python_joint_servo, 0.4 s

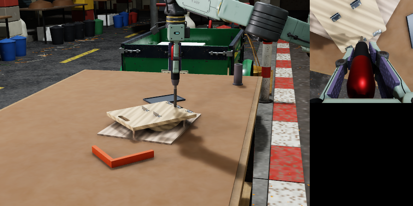R joints -62 104 78 98 75 99 -56, 719 100 190, 1 0 -100, 31 -95 0, 29. Torso joints 610. Base. Camera 386 1511 483, 27 -92 -28, -96 -27 -2
arm.servo_j([-1.089, 1.820, 1.354, 1.705, 1.301, 1.735, -0.978])
arm.gripper.move(0.029)
torso.move(0.610)
base.move(0.000, 0.000, 0.000)

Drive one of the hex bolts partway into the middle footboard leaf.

arm.servo_j([-1.088, 1.823, 1.350, 1.706, 1.297, 1.737, -0.981])
arm.gripper.move(0.015)
